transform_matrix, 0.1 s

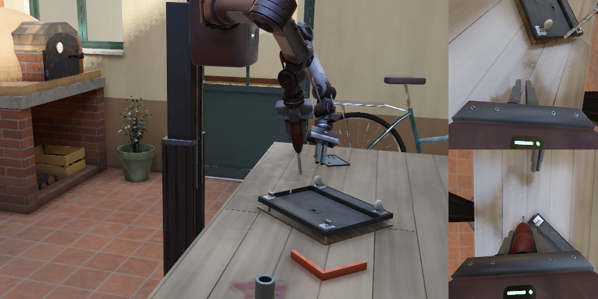R 306 -97 972, 8 31 -95, 99 9 11, 35. L 364 136 831, 3 -64 -77, -89 -37 28, 9. Base. Camera 518 -1747 1367, -26 93 -26, 96 27 1
right matrix: -0.122 0.989 0.080 0.306 0.945 0.092 0.313 -0.097 0.302 0.114 -0.946 0.972; gripper: 0.035
left matrix: 0.462 -0.887 0.028 0.364 -0.673 -0.370 -0.640 0.136 0.578 0.277 -0.768 0.831; gripper: 0.009
base: 0.000 0.000 0.000

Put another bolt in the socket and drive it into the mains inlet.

right matrix: 0.109 0.991 0.076 0.279 0.971 -0.123 0.205 -0.138 0.213 0.051 -0.976 0.977; gripper: 0.000
left matrix: 0.750 -0.660 0.025 0.364 -0.525 -0.618 -0.585 0.161 0.402 0.426 -0.810 0.837; gripper: 0.010
